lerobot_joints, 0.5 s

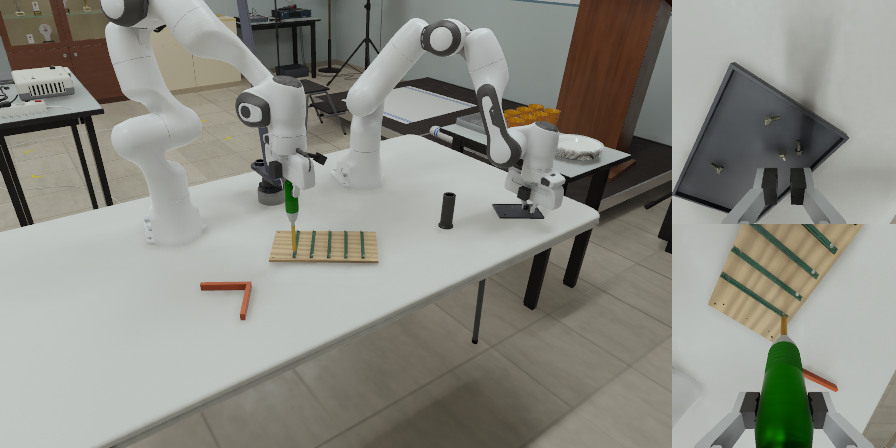R joints 16 -17 21 153 8 44 -59, 381 -126 227, 1 -2 -100, 100 0 1, 36. L joints -41 37 10 115 -13 29 -112, 574 660 29, 0 0 -100, 100 -1 0, 10. Camera 1429 -677 786, -73 48 -49, 55 83 0
{"right_j1.pos": 15.8, "right_j2.pos": -17.4, "right_j3.pos": 21.4, "right_j4.pos": 153.4, "right_j5.pos": 7.6, "right_j6.pos": 43.8, "right_j7.pos": -59.3, "right_grip.pos": 45, "left_j1.pos": -40.6, "left_j2.pos": 37.4, "left_j3.pos": 9.7, "left_j4.pos": 115.2, "left_j5.pos": -12.8, "left_j6.pos": 28.5, "left_j7.pos": -112.4, "left_grip.pos": 12}

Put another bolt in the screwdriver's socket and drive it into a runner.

{"right_j1.pos": 15.9, "right_j2.pos": -17.0, "right_j3.pos": 21.6, "right_j4.pos": 153.5, "right_j5.pos": 7.6, "right_j6.pos": 43.3, "right_j7.pos": -59.0, "right_grip.pos": 0, "left_j1.pos": -40.5, "left_j2.pos": 38.0, "left_j3.pos": 9.7, "left_j4.pos": 115.3, "left_j5.pos": -13.5, "left_j6.pos": 27.8, "left_j7.pos": -113.0, "left_grip.pos": 12}
